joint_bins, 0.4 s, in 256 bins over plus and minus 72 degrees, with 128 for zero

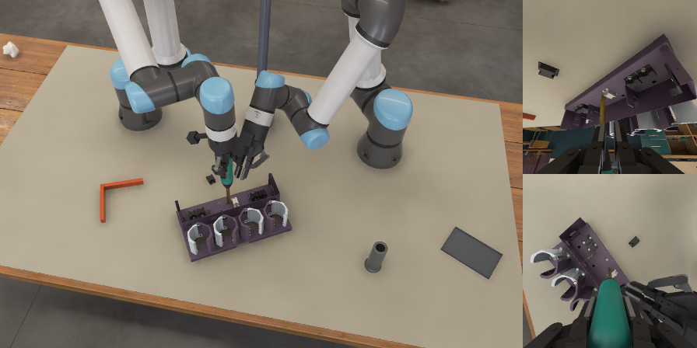R joints 36 3 108 112 89 -49, 374 -21 970, -1 2 -100, -100 8 1, 36. L joints 56 14 139 190 118 32, 314 7 877, 69 -17 -70, 24 97 0, 10. Camera 1122 219 2011, -58 -11 -81, -19 98 0

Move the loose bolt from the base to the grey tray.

128 128 127 127 128 128 79 128 128 128 128 128 128 30
